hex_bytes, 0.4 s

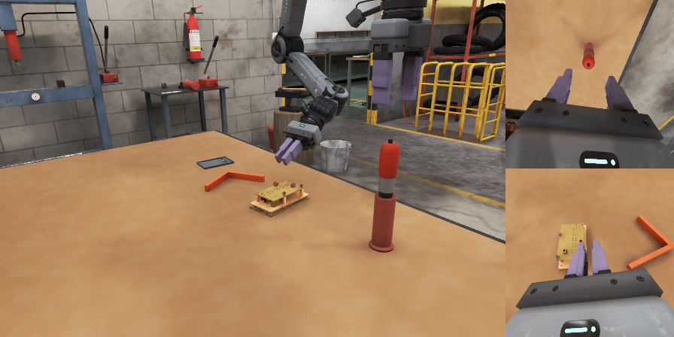R 70 302 930, -63 51 -59, -71 -7 70, 14. L 245 97 627, 0 100 0, 85 0 53, 62. Base. Camera 400, -1 33 94, 100 4 0

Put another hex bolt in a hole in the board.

74DC7472F85C4C06E5D96800800800800800800567800800800
